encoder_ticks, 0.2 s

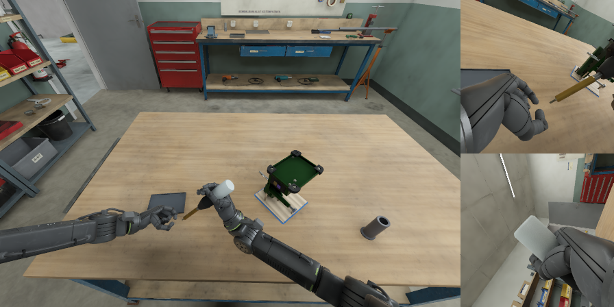R joints 19 18 -61 88 29 46 112, 423 72 255, -15 69 71, 99 11 10, 0, tips 15 43 99, 17 45 104, 4 35 100, -11 41 103, -25 56 92. L joints 64 69 -112 106 9 12 131, 410 184 88, -20 -85 -48, -96 8 25, 4, tips 15 -28 90, 15 -52 91, 5 -36 59, -9 -35 51, -18 -33 47. Torso joints 756. Base. Camera 136 2 671, 72 0 -69, 0 -100 0
2264,2255,1351,3051,2382,2577,3318,0,15,43,99,17,45,104,4,35,100,-11,41,103,-25,56,92,2778,2837,773,3250,2150,2188,3540,4,15,-28,90,15,-52,91,5,-36,59,-9,-35,51,-18,-33,47,756,0,0,2048

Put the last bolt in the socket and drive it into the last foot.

2267,2322,1404,3155,2417,2470,3299,0,24,69,80,16,17,87,4,34,99,-10,40,103,-24,56,92,2796,2873,768,3264,2110,2186,3502,6,15,-26,91,15,-53,91,5,-36,62,-9,-33,54,-18,-33,49,757,0,0,2048
